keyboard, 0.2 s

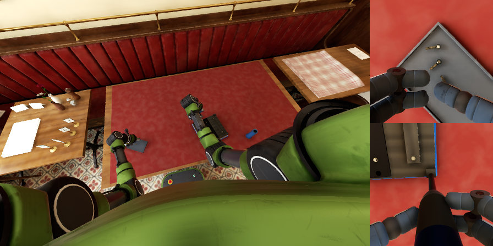R 79 833 475, -2 100 -1, -88 -2 -47, 18, tips 0 -17 126, 12 21 130, -12 16 129. L -413 938 293, -25 96 9, 89 20 40, 4, tips 0 11 129, 12 -10 131, -12 -9 131. Base. Camera 1738, 0 89 45, 100 0 0

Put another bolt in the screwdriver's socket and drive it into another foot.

R> x15 L> a1 s1 k1 q10 l7
